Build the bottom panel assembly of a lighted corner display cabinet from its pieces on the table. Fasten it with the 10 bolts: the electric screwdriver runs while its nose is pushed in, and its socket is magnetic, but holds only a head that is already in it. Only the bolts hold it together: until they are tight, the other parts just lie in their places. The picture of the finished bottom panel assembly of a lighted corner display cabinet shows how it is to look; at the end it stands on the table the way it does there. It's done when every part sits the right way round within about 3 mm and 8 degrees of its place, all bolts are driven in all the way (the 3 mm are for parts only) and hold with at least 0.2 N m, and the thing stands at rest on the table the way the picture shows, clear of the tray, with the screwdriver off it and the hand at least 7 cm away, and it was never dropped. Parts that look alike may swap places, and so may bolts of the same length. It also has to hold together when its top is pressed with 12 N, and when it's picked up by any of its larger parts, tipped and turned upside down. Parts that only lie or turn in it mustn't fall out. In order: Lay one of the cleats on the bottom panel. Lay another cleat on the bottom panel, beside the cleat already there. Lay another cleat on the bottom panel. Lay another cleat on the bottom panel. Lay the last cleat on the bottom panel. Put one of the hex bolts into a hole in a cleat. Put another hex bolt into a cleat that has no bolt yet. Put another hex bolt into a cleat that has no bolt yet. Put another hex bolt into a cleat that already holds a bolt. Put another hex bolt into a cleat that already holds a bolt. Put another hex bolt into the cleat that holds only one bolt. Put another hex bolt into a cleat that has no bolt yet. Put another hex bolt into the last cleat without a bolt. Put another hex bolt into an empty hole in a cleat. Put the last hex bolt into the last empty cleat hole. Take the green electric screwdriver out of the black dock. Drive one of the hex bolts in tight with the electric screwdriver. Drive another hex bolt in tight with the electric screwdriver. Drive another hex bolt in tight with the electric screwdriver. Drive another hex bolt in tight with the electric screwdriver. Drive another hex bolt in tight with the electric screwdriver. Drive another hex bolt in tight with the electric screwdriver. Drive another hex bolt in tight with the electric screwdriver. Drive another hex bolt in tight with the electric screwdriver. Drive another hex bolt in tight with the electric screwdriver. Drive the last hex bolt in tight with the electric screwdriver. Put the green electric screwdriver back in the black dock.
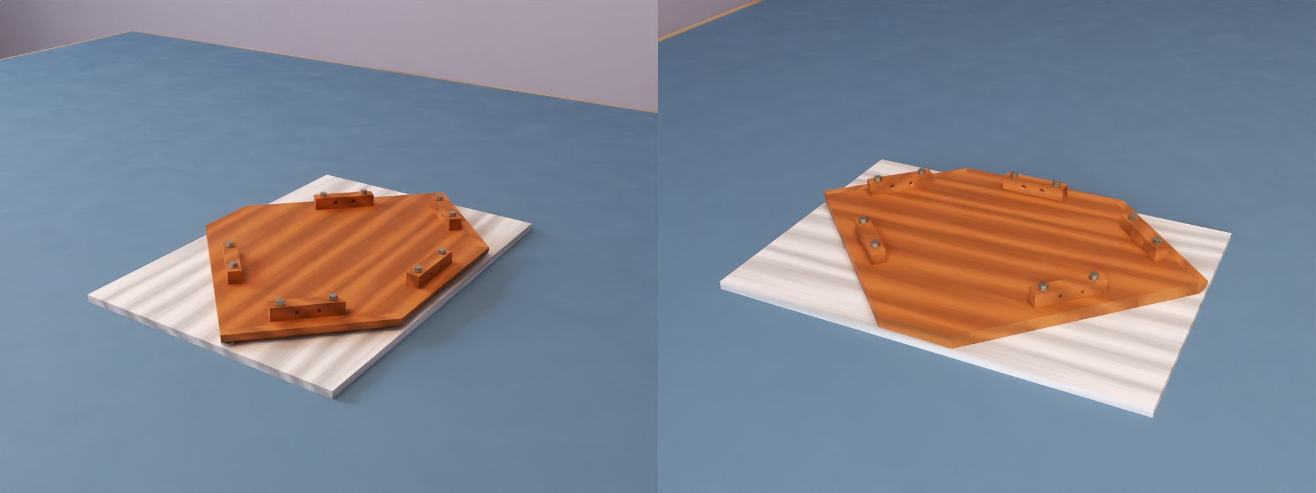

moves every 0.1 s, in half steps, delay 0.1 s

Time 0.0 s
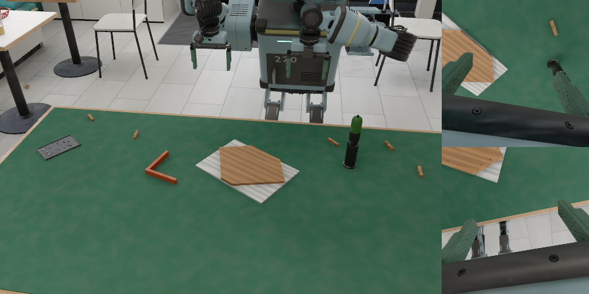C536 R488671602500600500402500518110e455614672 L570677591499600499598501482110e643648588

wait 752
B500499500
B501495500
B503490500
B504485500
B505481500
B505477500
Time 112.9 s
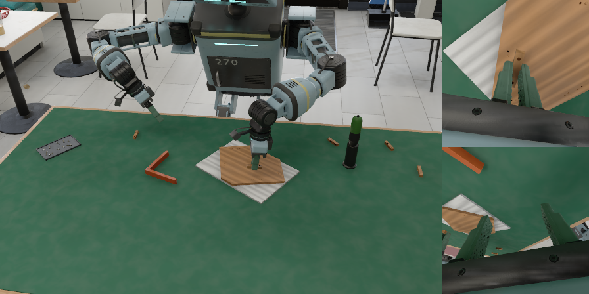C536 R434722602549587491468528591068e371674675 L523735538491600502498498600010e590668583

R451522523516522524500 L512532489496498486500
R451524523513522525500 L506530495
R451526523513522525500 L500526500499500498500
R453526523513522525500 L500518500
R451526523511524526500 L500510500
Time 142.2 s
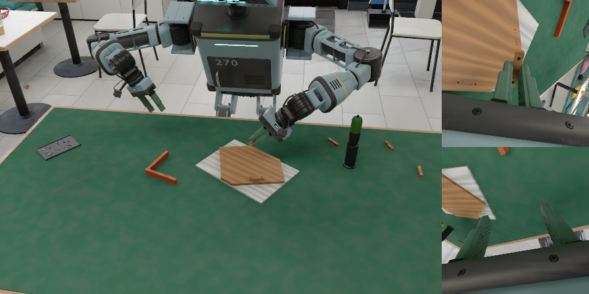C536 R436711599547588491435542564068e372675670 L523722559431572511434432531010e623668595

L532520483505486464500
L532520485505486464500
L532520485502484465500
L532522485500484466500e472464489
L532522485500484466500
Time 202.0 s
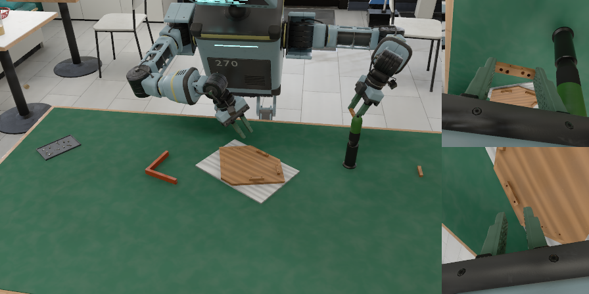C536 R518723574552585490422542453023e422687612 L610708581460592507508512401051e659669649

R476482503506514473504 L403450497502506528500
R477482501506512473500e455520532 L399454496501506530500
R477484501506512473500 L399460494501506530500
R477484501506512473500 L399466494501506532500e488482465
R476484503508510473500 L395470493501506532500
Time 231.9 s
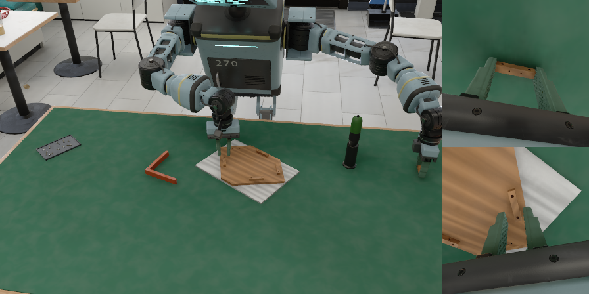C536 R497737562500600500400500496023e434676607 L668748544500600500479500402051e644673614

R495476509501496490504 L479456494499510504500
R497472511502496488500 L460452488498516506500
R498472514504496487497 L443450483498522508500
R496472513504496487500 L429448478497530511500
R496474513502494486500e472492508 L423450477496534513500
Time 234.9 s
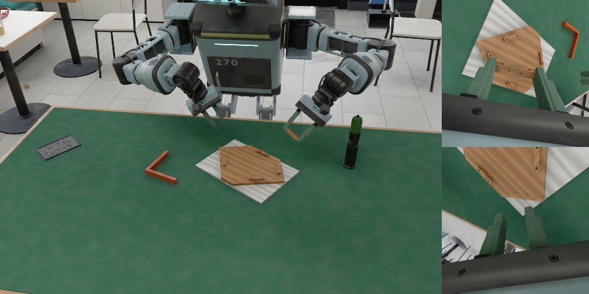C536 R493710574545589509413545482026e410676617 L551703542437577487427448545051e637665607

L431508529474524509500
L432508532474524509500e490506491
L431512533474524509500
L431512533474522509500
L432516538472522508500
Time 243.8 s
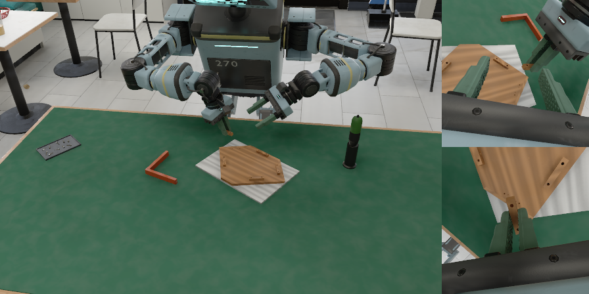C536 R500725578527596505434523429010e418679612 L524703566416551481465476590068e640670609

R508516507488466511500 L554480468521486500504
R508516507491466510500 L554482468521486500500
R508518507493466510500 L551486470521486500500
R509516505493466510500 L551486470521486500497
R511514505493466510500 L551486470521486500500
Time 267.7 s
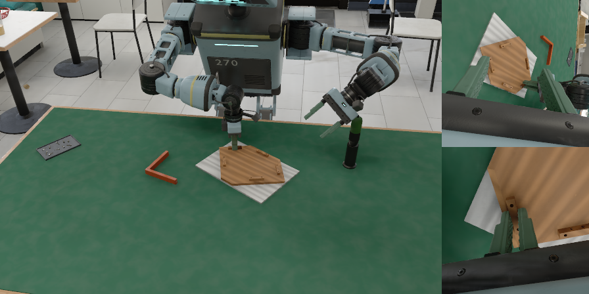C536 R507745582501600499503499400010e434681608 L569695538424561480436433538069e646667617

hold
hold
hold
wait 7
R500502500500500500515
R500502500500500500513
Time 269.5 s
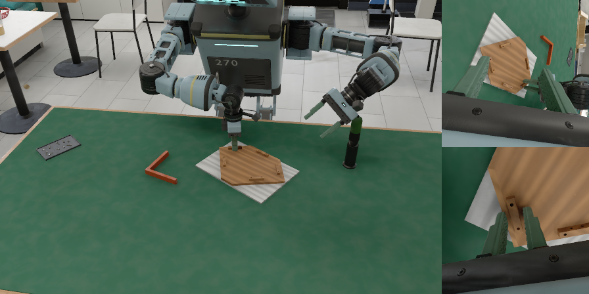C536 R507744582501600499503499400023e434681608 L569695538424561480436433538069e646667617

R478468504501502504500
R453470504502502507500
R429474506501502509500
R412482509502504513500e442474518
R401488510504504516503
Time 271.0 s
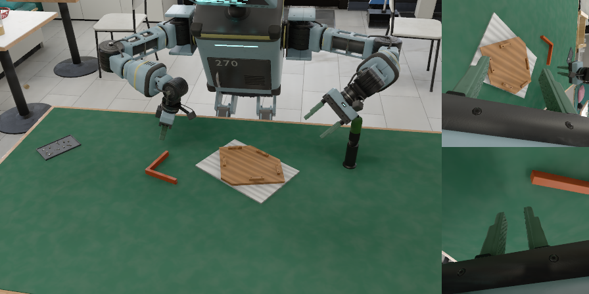C536 R438733589468594506493504400025e394668629 L569695538424561480436433538069e646667617

R392500511501504517500
R393504515504504516500
R393498514501504517500
R393498514501504517500
R394500512501504517500
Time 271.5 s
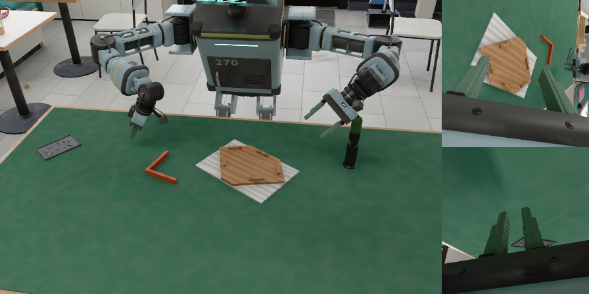C536 R406734593453588509489504401019e383667643 L569695538424561480436433538069e646666618

R395504510501504517500
R394506512501504517503e480498538
R393504514499502516500
R393502514499502516500
R392504511501504517495
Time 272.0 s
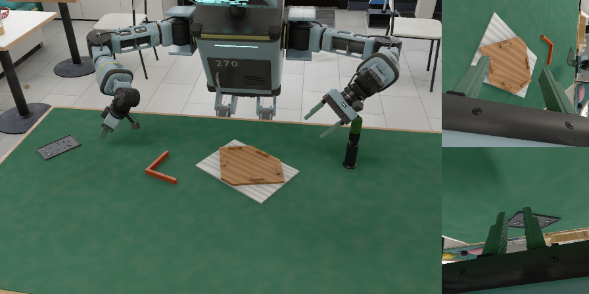C536 R376734596440579511485503401022e377667654 L569695538424561480436433538069e646667617

R395510510501504517500e491502522
R400512507499502516500 Le500494500
R410514508500502515500
R424520508500502513500
R448526507500500508500
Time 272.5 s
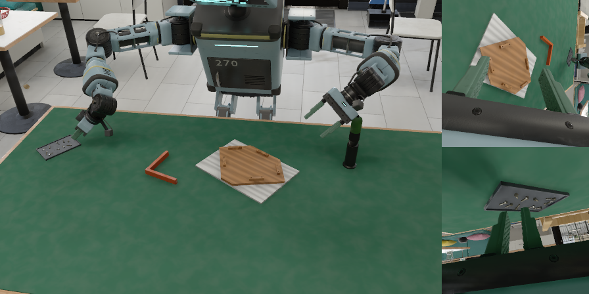C536 R349738599430570514481501402017e375668660 L569695538424561480436433538069e646666618

R470524501498500506500
R487520500
R496516499
hold
R502502499
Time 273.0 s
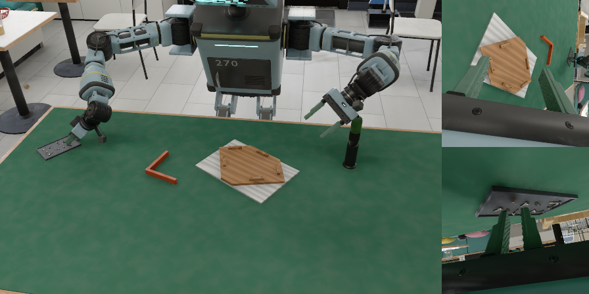C536 R343743599427567514481500402017e375671660 L569695538424561480436433538069e646666618

hold
hold
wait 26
R500504500
R501508498
R501512498
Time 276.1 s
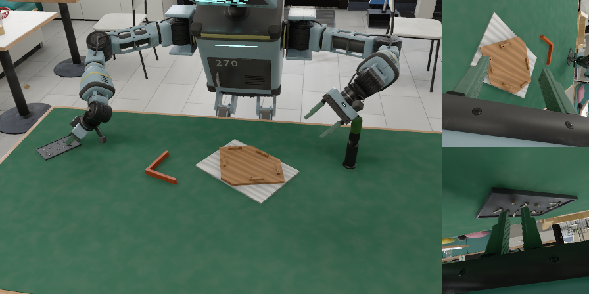C536 R343743599427567514481500402017e375671660 L569695538424561480436433538069e646666618

R499514498502502501500
R498512499
R500510500500500500500
R500506500
hold
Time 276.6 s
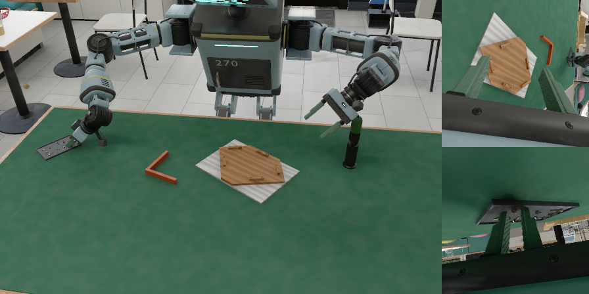C536 R343747599427567515480500402017e376673658 L569695538424561480436433538069e646666617

R500502500500500500483
hold
hold
hold
hold
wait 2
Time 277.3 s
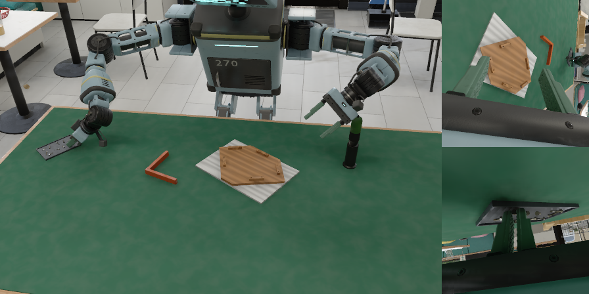C536 R343747599427567515481500402006e376673658 L569695538424561480436433538069e646666618

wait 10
R499498502
R499494502
R502484499499500498500
R512474493497502497500
R528470490492504498500
R551474482487506496500
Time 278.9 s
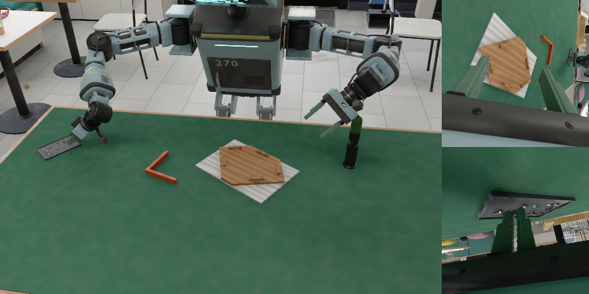C536 R345743598428568514480499402006e375671659 L569695538424561480436433538069e646666617

R573478474481508492500
R591484469478510489500e508490481
R600488468474512488500
R600488466475512486500
R600488466475512486500
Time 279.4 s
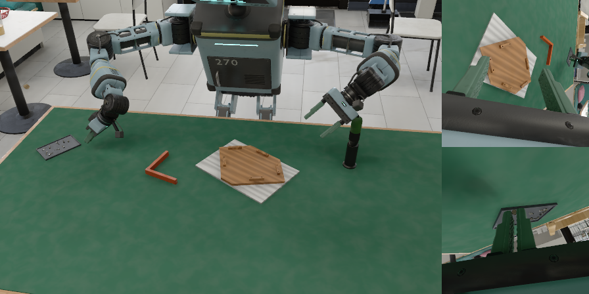C536 R368737590435576505470481406006e376669656 L569695538424561480436433538069e646665618

R603488464475514486500e515496463
R603492464476514484500
R602492462476514484500
R602492462476514484500
R603496464477514485500e530502455
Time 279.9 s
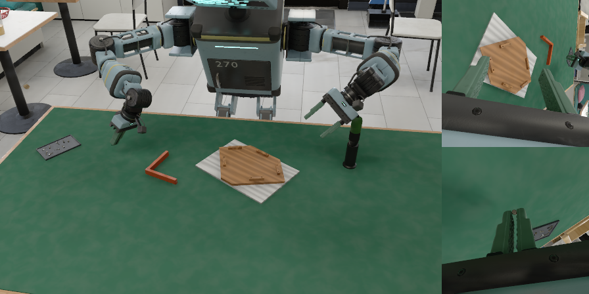C536 R393735581445584495456466417006e381670646 L569695538424561480436433538069e646667617

R603496464478514483500
R602494462478514483500
R601498464478514483500e535508454
R602496462478514483500
R602498462479516481500
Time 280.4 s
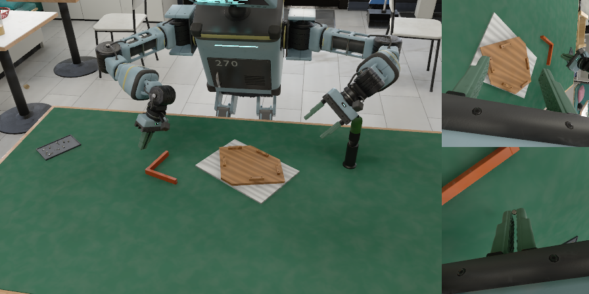C536 R424734570458589482438458434006e390671633 L569696538424562480436433538069e646666617

R602496460479516481500
R603500463479514481500e550512459
R605500463479514479500
R605500465481516480500
R602500466481516480500e555516463
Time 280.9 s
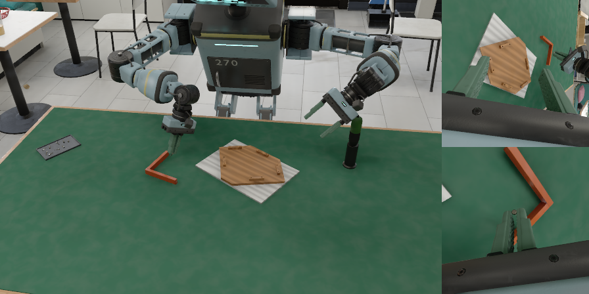C536 R453733560471591470422459453006e404675621 L569695538424561480436433538069e646666618

R600496466482514478500
R600496466482514478500
R603498464482514478500
R602502466484514478500e566516474
R603502463484514476500
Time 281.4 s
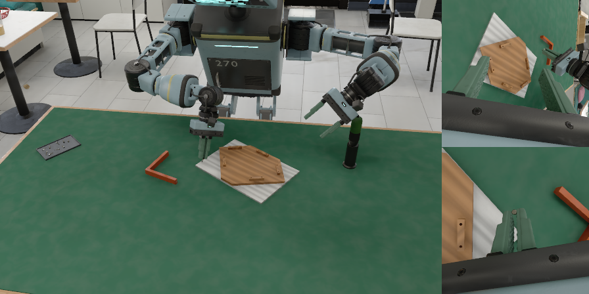C536 R481733550484589458409470471006e421680612 L569695538424562480436433538069e646666617

R604502461484514476500
R603504463484514476500e576518485
R602502466484514476500
R595506470486512477500
R577512475489510480500
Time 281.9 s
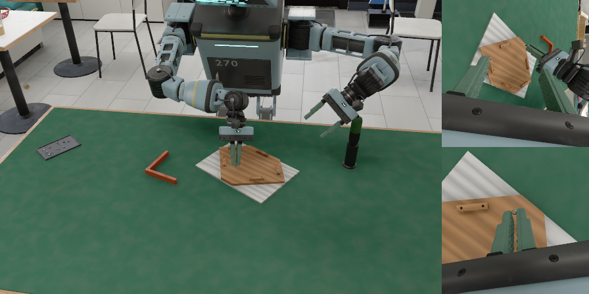C536 R509733540497585447401489488006e442685607 L569695538424561480436433538069e646666617

R554518481491508487500
R529520488494504492500
R512522495
R502514499e502502501
R500508500
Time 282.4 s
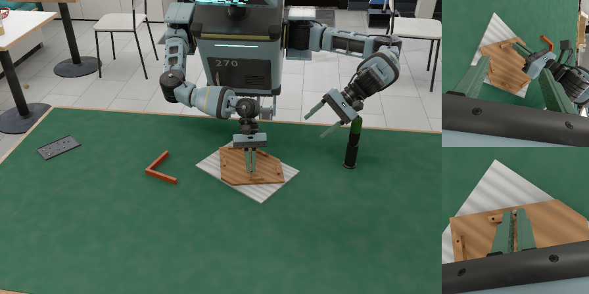C536 R520738537502582443400497493006e452690607 L569695538424562480436433538069e646666617

R498504499
hold
hold
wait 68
R499502502
hold
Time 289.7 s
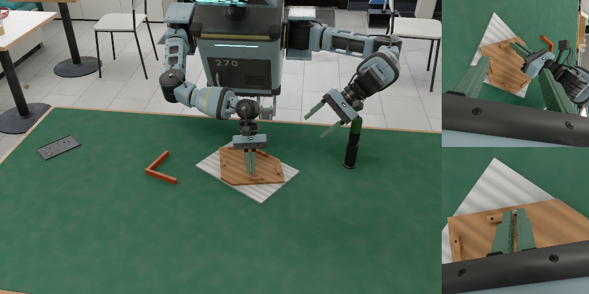C536 R520739537502582443400497493006e452690607 L569695538424561480436433538069e646666618

R500504500
R502504501
R502506501
hold
hold
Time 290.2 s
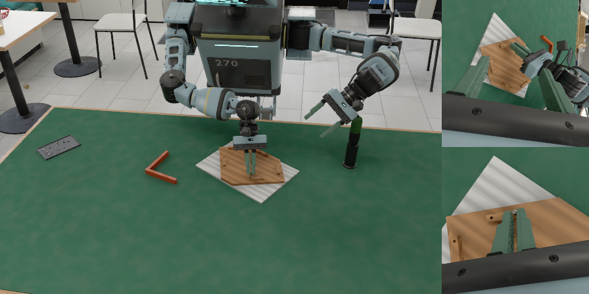C536 R520740537502582443400497493006e452691607 L569695538424561480436433538069e646666618

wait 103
R500502500
R500504500
R500506500
R502508501
R502508501
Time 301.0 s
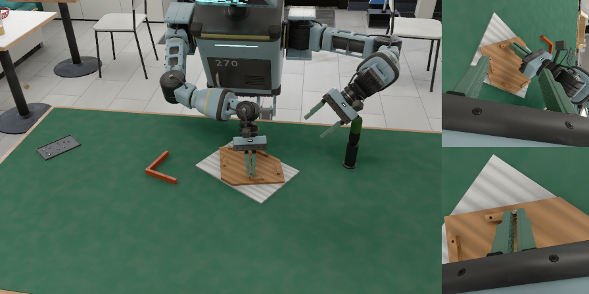C536 R520741537502582443400497493006e452691607 L569695538424561480436433538069e646666618

R500506500500500500515
R498504499500500500509
hold
hold
hold
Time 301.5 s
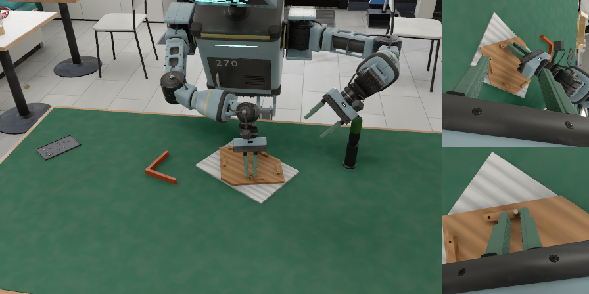C536 R520742537502582443400497493015e453692607 L569695538424561480436433538069e646666618

R500496500
R499488502
R494480506
R486474512501498504500
R469474518503494509500
R446478519504490514500e449476497
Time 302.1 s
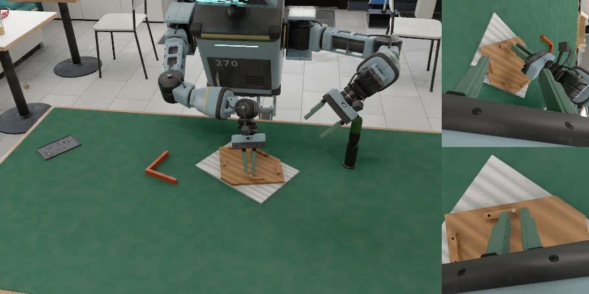C536 R518738538501582443400496492015e450690607 L569695538424561480436433538069e646666618

R424484523505486518500
R410490527508484523500
R404492527509482526500
R399494528510482528500e426472515
R397494529511482526500
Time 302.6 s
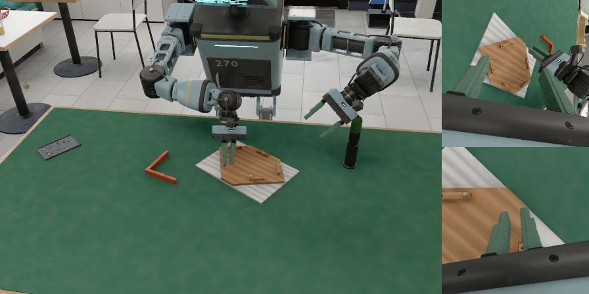C536 R498734545493585447405479478015e432685608 L569695538424561480436433538069e646666617

R397494529511482526500
R399496530511482526500e432474525
R401496530513482525500
R401498528513482525500
R399498528513482525500e441474536
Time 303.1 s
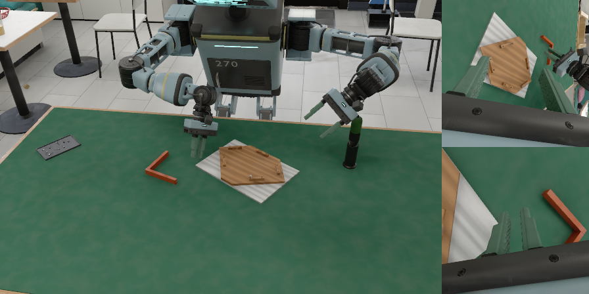C536 R470733553481586453418460459015e413678615 L569695538424561480436433538069e646667617

R399500530513482525500
R399500530514482523500
R401502530516482524500
R401498528516482524500e451478544
R401498528516482522500 L500500500
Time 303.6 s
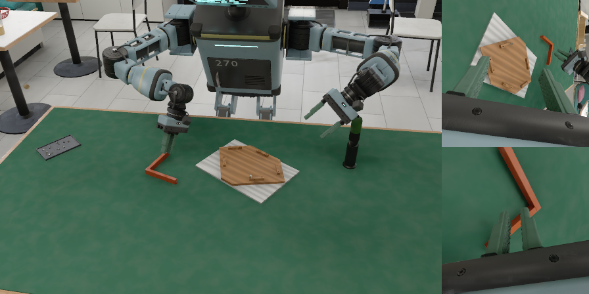C536 R442732561469586460438450440015e396672627 L569695538424561480436433538069e646666618

R399502530516482522500
R397502529516482522500
R398502527516482522500e463486552
R397504529516482522500
R399504530518482522500
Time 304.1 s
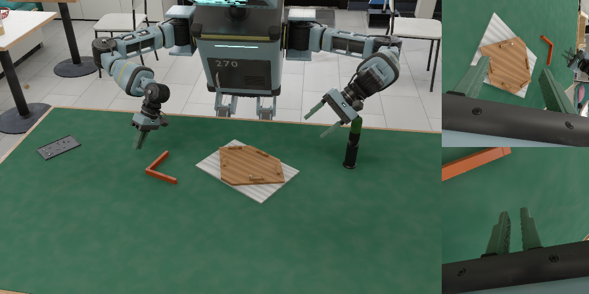C536 R414733569458584467461450423015e384668641 L569695538424561480436433538069e646666618

R400506532519484520500
R401502528519484520500e475492547
R399504528519482520500
R398504527521482521500
R398504525521484519500e485496542
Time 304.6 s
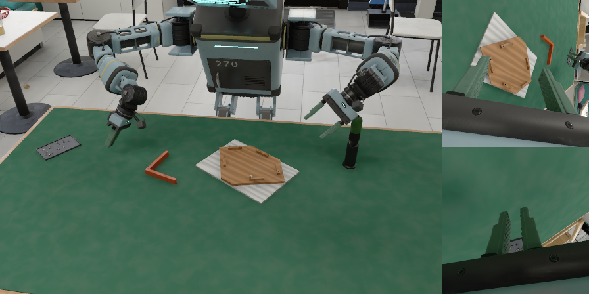C536 R386734578447581473484460410015e377667655 L569696538424562480436433538069e646667617

R400506526521484519500
R402506527521484519500
R403510529521484519500
R402506527521484519500
R399506528522486517500
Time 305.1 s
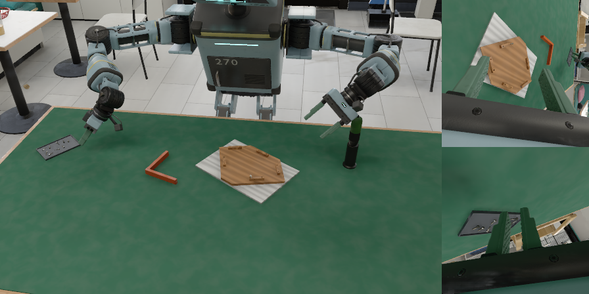C536 R359735585437575480505478403015e373667665 L569695538424561480436433538069e646665618

R404510525522488517500e495500515
R416516522521488515500
R438520517514490510500
R461524511508494507500
R481524507
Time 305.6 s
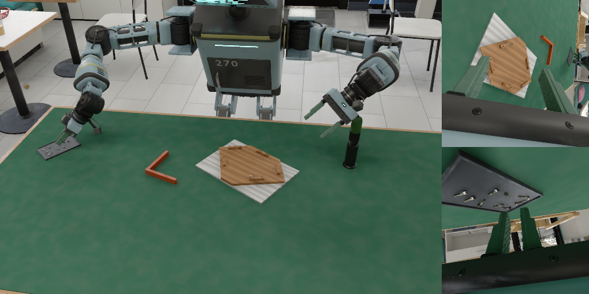C536 R335739591429569485518498402015e372669669 L569695538424561480436433538069e646666618

R495518503501500502500
R500510500
hold
hold
hold
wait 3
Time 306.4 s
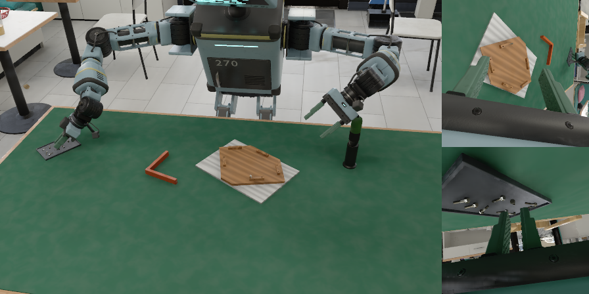C536 R333743592428568486519500402015e372670668 L569695538424561480436433538069e646666618

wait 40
R500504500
R502508501
R502512499500498500500
R501514498
R500512500
R500508500
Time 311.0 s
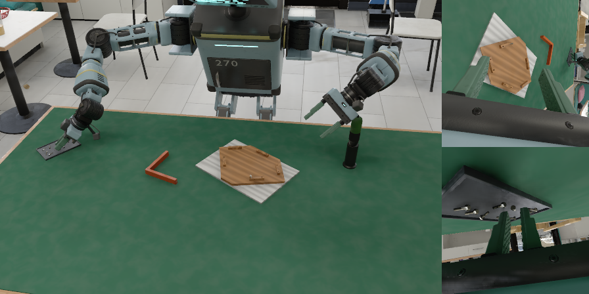C536 R333746592428568486520500402015e373671667 L569695538424561480436433538069e646666617

R500506500
hold
hold
R499502502500500500485
hold
hold
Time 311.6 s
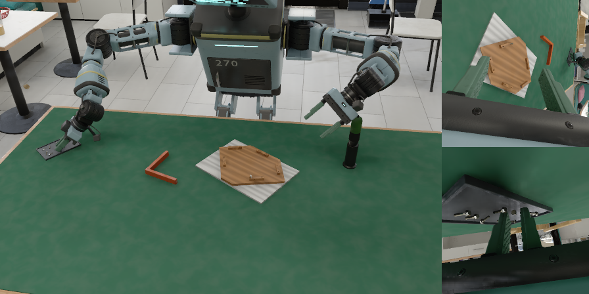C536 R333747592428568485520500402015e373671667 L569695538424561480436433538069e646666618

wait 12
R500500500
R500496500
R500490500
R509480499
R520474496503500497500
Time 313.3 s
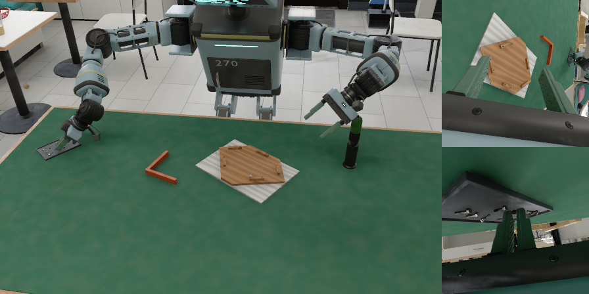C536 R333746592428568486520500402006e372671667 L569695538424561480436433538069e646666617

R542472494507498492500e501482496
R563476492510498488500
R585482490513498485500
R599488490515496484500
R605488490514494481500e509486469
